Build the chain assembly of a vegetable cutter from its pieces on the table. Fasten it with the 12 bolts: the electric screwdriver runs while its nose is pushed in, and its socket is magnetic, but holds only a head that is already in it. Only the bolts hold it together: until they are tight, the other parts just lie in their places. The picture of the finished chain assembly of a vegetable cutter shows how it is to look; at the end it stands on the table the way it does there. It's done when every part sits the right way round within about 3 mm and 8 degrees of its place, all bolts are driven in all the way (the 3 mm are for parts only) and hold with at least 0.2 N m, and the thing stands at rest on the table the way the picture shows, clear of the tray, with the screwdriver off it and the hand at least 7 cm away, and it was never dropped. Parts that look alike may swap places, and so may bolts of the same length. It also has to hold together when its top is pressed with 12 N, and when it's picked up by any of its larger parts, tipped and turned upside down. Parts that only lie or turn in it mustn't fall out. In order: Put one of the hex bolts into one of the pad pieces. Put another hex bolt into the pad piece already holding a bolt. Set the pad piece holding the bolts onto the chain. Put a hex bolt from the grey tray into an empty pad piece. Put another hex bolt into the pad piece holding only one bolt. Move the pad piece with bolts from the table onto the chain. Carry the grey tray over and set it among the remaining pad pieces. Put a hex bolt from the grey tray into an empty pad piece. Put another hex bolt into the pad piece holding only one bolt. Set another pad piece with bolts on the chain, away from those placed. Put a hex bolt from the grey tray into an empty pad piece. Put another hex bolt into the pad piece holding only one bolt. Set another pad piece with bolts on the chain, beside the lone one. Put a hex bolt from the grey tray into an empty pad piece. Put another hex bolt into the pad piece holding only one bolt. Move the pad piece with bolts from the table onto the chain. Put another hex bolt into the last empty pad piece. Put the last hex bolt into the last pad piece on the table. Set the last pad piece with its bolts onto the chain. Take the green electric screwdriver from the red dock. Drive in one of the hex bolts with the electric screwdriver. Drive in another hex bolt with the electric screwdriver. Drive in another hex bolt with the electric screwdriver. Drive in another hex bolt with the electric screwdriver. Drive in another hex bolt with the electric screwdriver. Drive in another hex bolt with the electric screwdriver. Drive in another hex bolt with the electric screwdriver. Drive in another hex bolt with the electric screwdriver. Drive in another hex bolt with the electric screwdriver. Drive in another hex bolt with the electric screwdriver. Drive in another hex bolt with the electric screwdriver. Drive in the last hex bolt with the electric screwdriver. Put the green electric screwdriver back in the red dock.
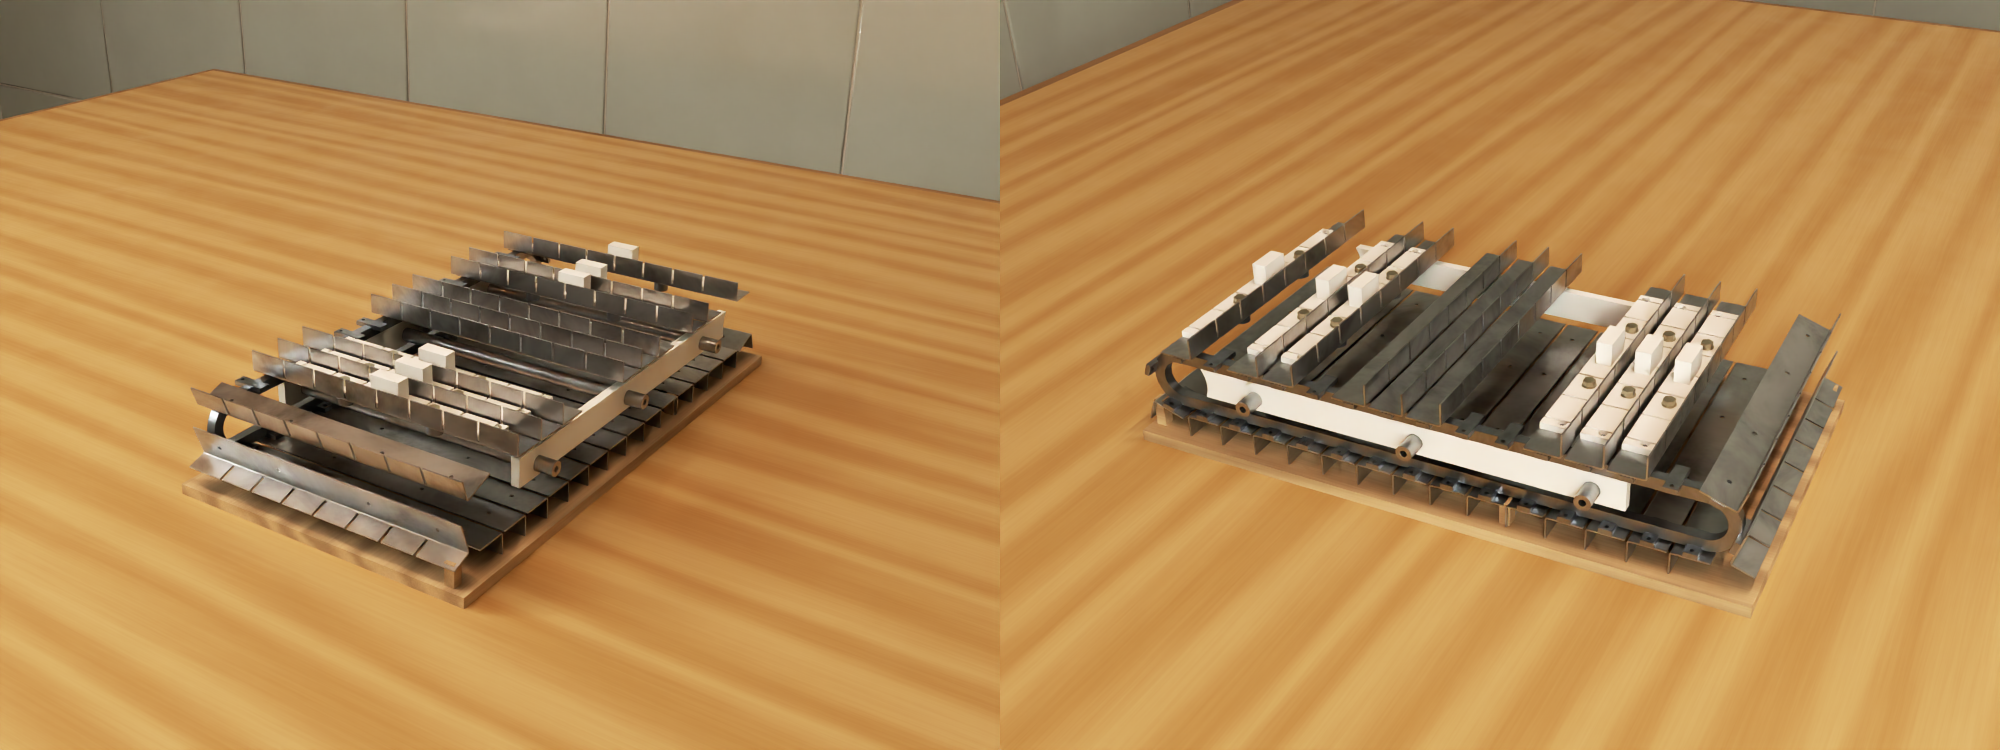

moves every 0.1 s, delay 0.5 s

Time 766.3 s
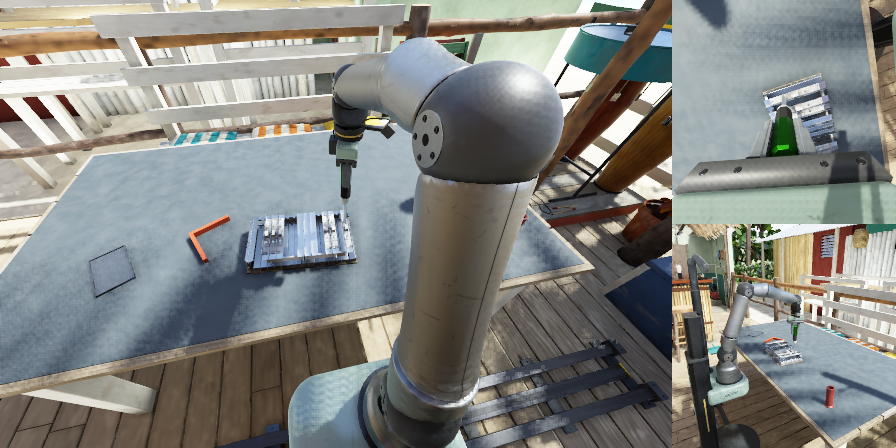C547 R505602383499600500488500401027e526523297

hold
hold
hold
hold
hold
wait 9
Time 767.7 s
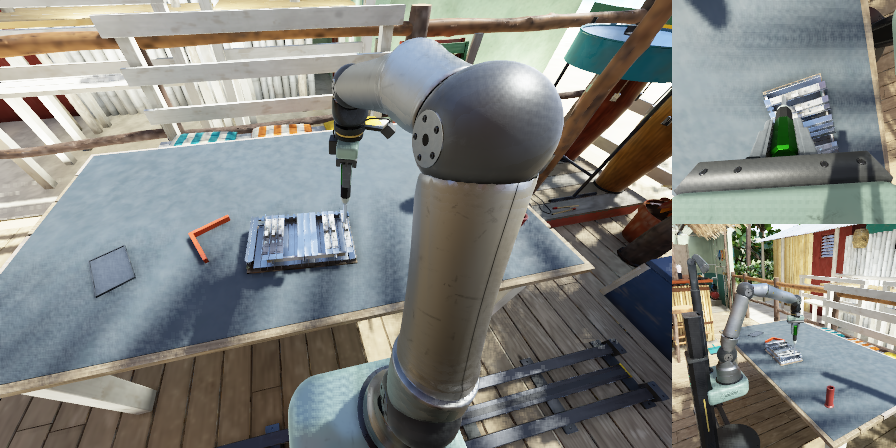C547 R505602383499600500488500401027e526523297

hold
hold
hold
hold
hold
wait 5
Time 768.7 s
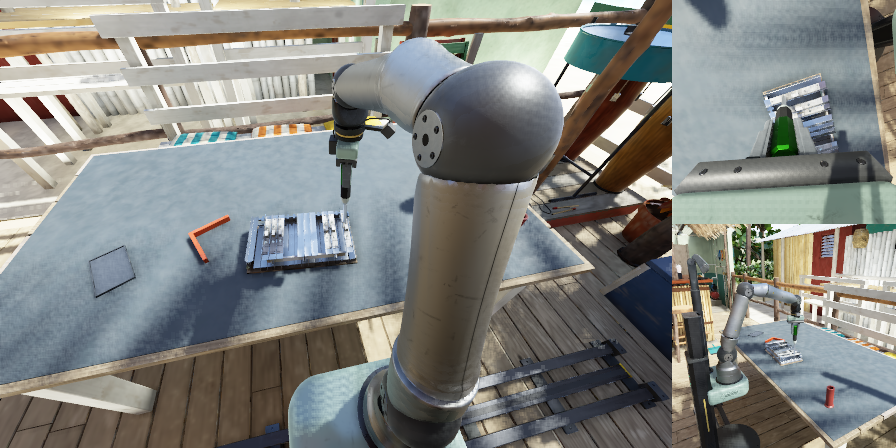C547 R505602383499600500488500401027e526523297

hold
hold
hold
hold
hold
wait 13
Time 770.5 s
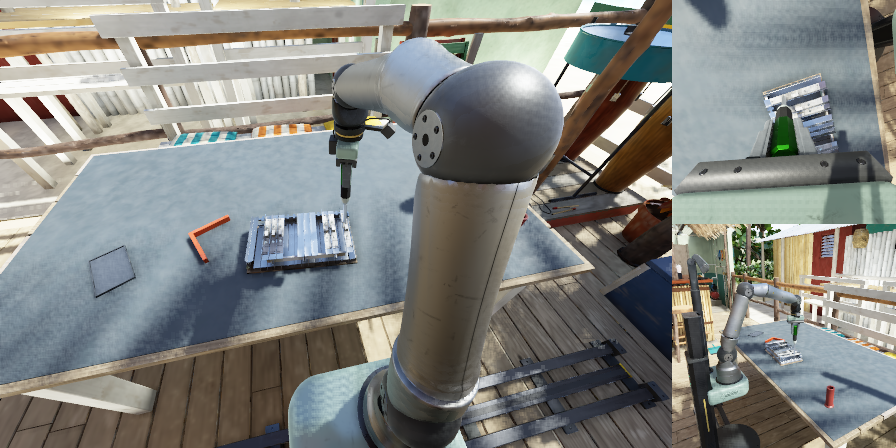C547 R505602383499600500488500401027e526523297

hold
hold
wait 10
R500500500
R500494500
R496487500
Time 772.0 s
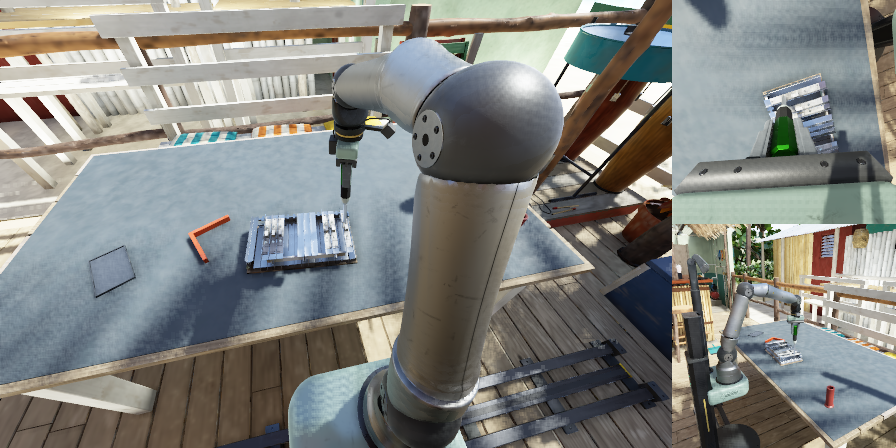C547 R505602383499600500488500401027e526523297

R491479499
R482485498
R474497497
R479506497
R490508499
R498507500
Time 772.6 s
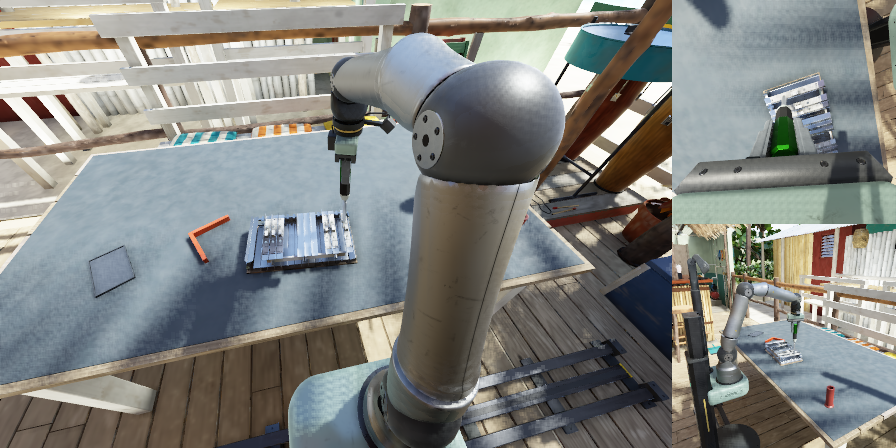C547 R503597382499600500488500401027e526522296

R499504500
R500502500
R501502500
R501502500
R500502500
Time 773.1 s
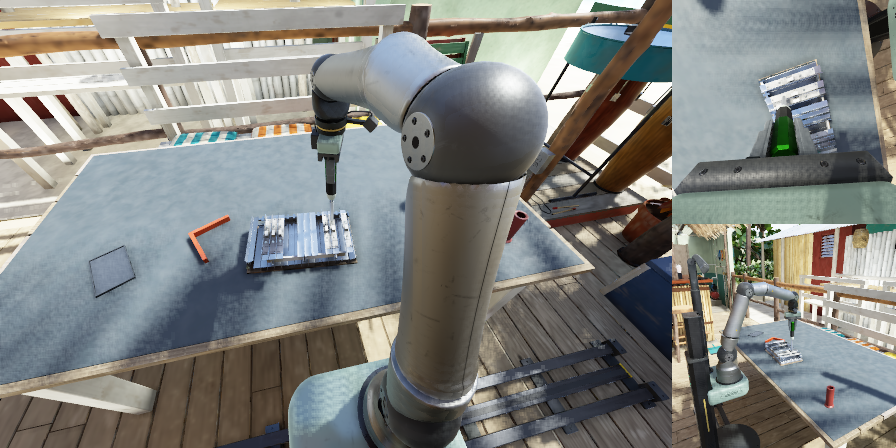C547 R495599382499600500488500401027e524523298

R500503500
R500505499
R501506500
R501506500
hold
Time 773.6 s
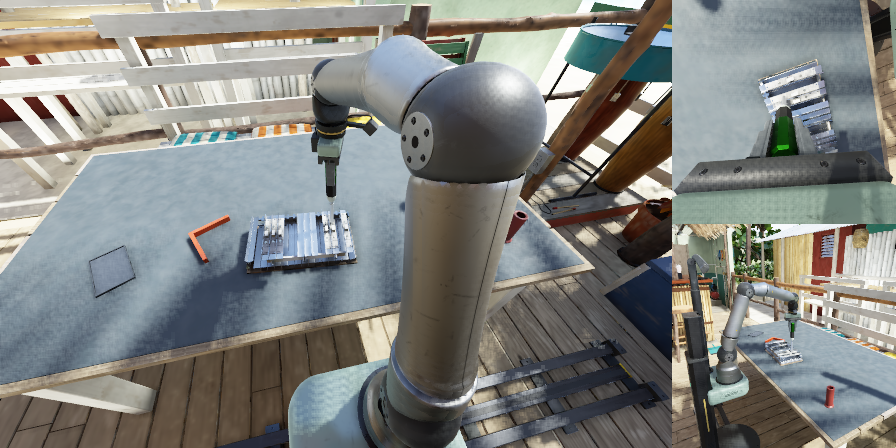C547 R495600382499600500488500401027e524523298

R500504500
R500504500
hold
hold
hold
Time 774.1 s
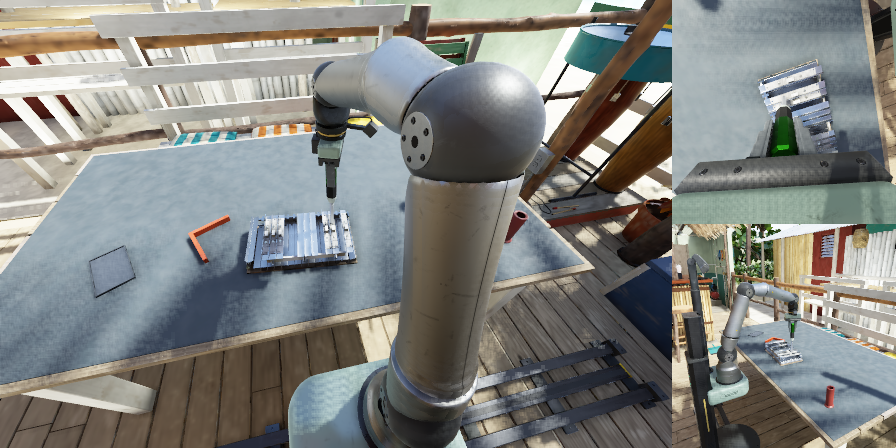C547 R495601382499600500488500401027e524523298

hold
R500505500
hold
hold
hold
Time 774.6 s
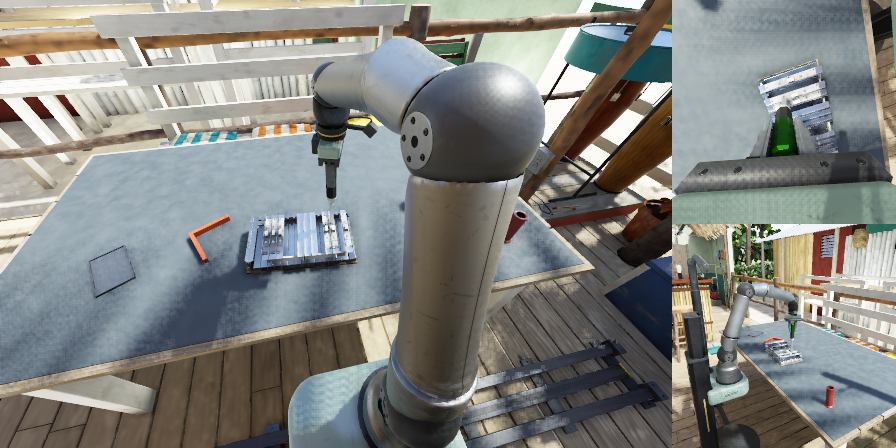C547 R495601382499600500488500401027e524523298

hold
R500505500
hold
hold
hold
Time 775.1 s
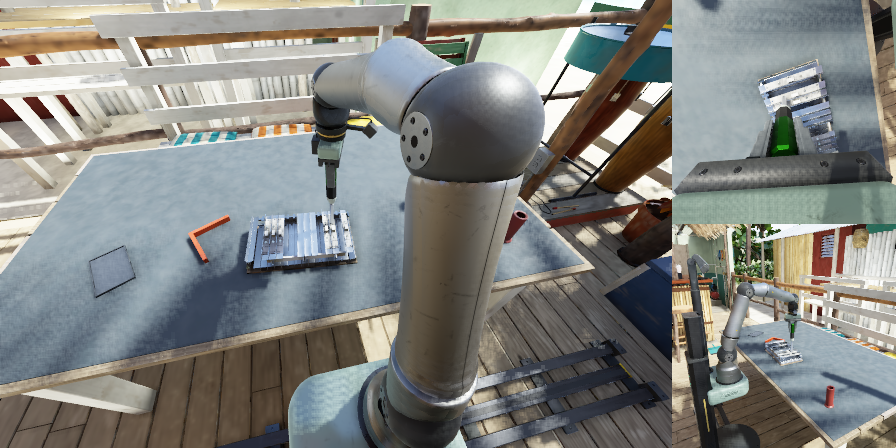C547 R495601382499600500488500401027e524523298

hold
hold
hold
hold
R500505500
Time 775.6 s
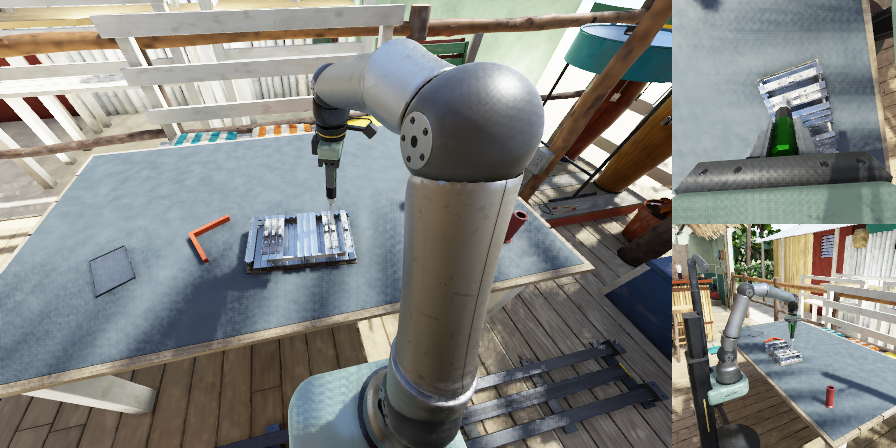C547 R495602382499600500488500401027e524523298

hold
hold
hold
hold
R501505500
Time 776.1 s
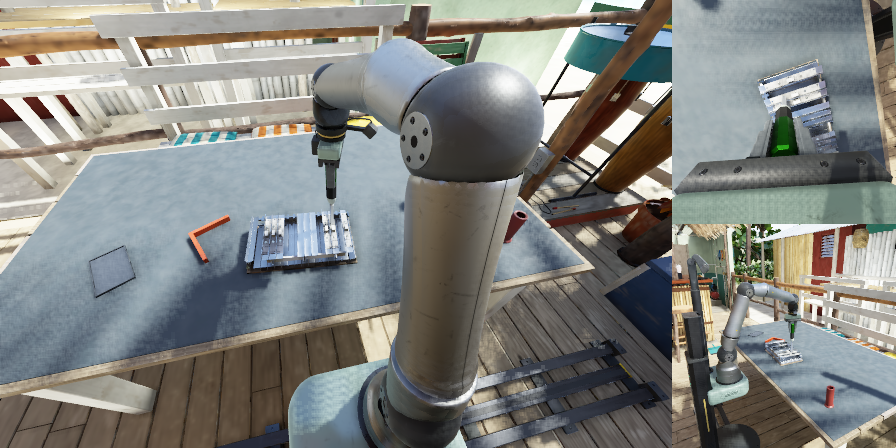C547 R495602382499600500488500401027e524523298

hold
hold
hold
R500505500
hold
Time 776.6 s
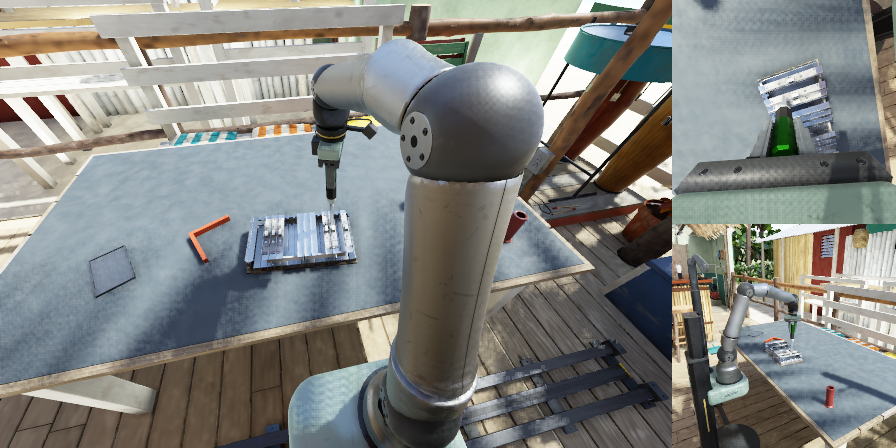C547 R495602382499600500488500401027e524523298

hold
hold
hold
hold
hold
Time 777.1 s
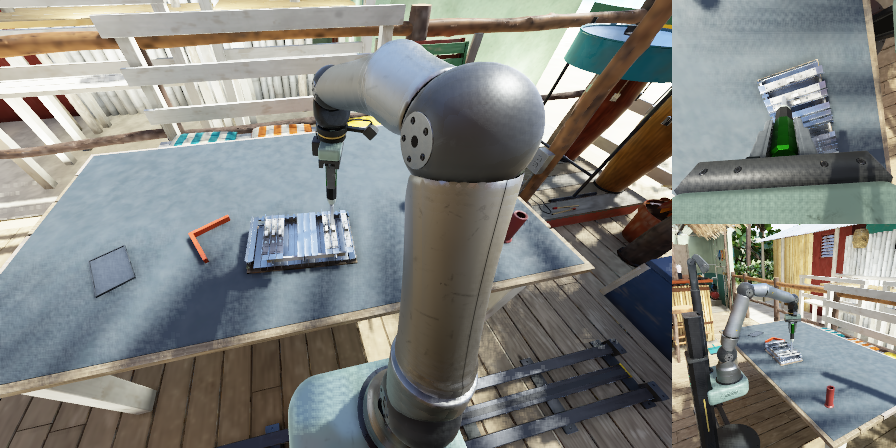C547 R495602382499600500489500401027e524523298

hold
hold
hold
hold
hold
hold
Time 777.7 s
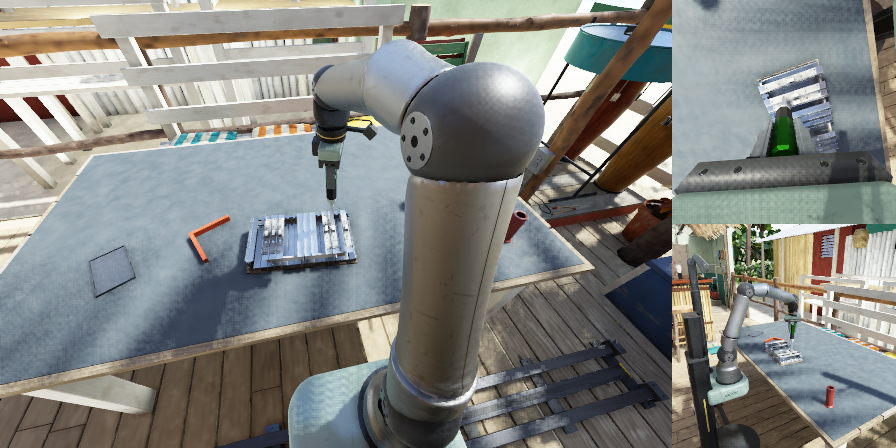C547 R495602382499600500488500401027e524523298

hold
hold
hold
hold
hold
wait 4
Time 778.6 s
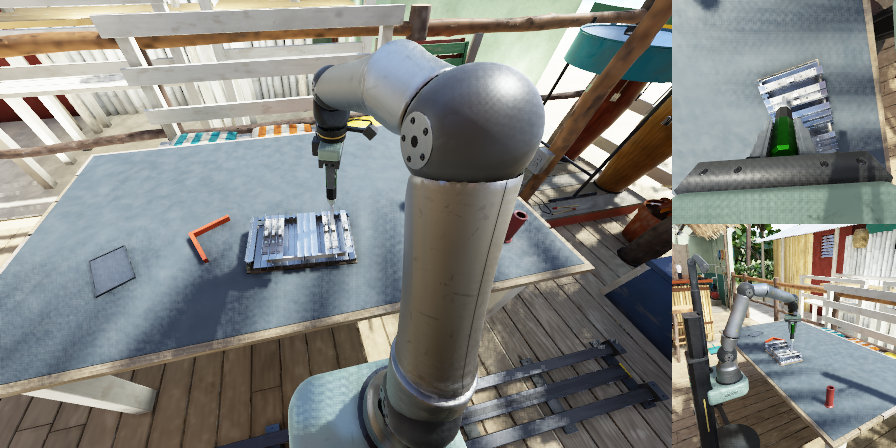C547 R495602382499600500488500401027e524523298

hold
hold
hold
hold
hold
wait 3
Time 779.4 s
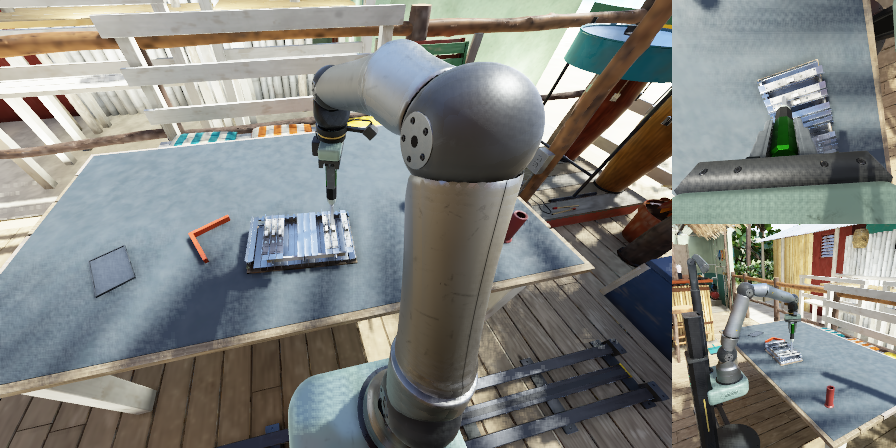C547 R495602382499600500488500401027e524523298

hold
hold
hold
hold
hold
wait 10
